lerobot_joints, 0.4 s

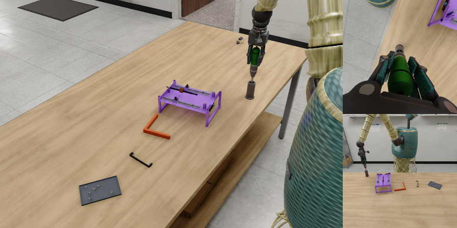R joints 169 26 -70 119 3 -33 -146, 244 -764 219, 0 0 -100, 94 -33 0, 35. Torso joints 606. Base. Camera 414 646 946, 14 -78 -61, -99 -15 -3
{"j1.pos": 169.2, "j2.pos": 26.4, "j3.pos": -69.9, "j4.pos": 119.1, "j5.pos": 3.2, "j6.pos": -32.7, "j7.pos": -146.0, "grip.pos": 31, "t1.pos": 606.1, "forward.pos": 0.0, "left.pos": 0.0, "turn_left.pos": 0.0}

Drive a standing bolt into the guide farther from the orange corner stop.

{"j1.pos": 169.6, "j2.pos": 21.1, "j3.pos": -71.5, "j4.pos": 117.9, "j5.pos": 5.5, "j6.pos": -39.1, "j7.pos": -148.2, "grip.pos": 0, "t1.pos": 606.4, "forward.pos": 0.0, "left.pos": 0.0, "turn_left.pos": 0.0}
